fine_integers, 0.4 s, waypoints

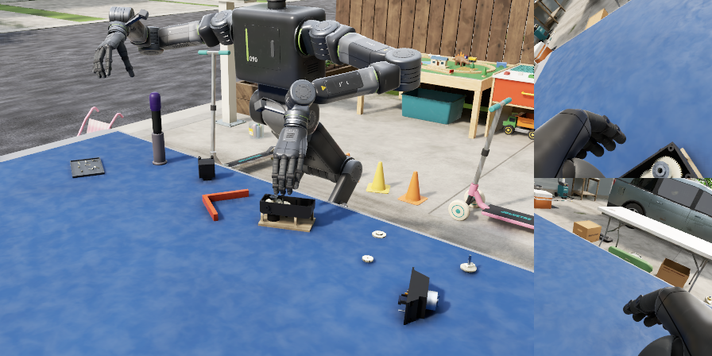R 481 -241 1052, 9 41 -91, 94 26 21, 96, tips 15 -12 123, 21 106 124, 4 106 125, -13 107 122, -28 104 102. L 481 436 871, 0 0 -100, -90 -44 0, 80, tips 15 1 124, 21 -94 126, 4 -94 125, -12 -95 122, -28 -96 107. Base. Camera 1495 1295 1423, -69 -62 -38, -67 74 0
48141,-24105,105205,-17147,-23476,-5879,9600,1504,-1199,12309,2109,10568,12423,397,10631,12530,-1253,10676,12160,-2816,10442,10219,48127,43552,87110,-26686,16554,-44,8018,1507,75,12412,2101,-9438,12575,409,-9448,12529,-1246,-9487,12160,-2810,-9578,10670,0,0,0

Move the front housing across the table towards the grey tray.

48138,-24106,105205,-17142,-23467,-5888,9600,1493,-1193,12310,2112,10562,12425,393,10624,12532,-1256,10666,12164,-2816,10434,10224,48280,43618,85936,-26651,16610,-47,6621,1514,-1321,12523,2102,-8901,12625,410,-9115,12529,-1246,-9187,12160,-2810,-9378,10770,0,-6,0
